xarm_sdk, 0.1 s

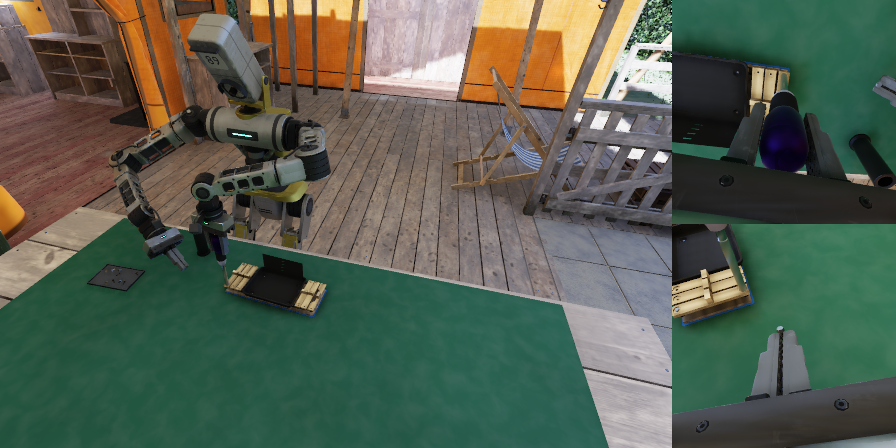R 469 -58 86, 25 77 -58, 97 -23 11, 2. L 451 82 182, 0 -1 -100, -11 -99 1, 35. Base. Camera 1111 639 852, -78 -23 -59, -30 95 2
right.set_servo_cartesian([468.6, -58.0, 85.6, 168.9, -53.7, 85.7])
right.set_gripper_position(13)
left.set_servo_cartesian([451.5, 81.8, 182.4, 179.7, -0.1, -6.4])
left.set_gripper_position(267)
base.move(0.0, 0.0, 0.0)

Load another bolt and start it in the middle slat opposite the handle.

right.set_servo_cartesian([468.3, -58.3, 85.9, 168.9, -53.6, 85.6])
right.set_gripper_position(0)
left.set_servo_cartesian([451.4, 81.7, 189.3, 179.9, -0.2, -6.4])
left.set_gripper_position(0)
base.move(-0.2, 0.0, 0.0)
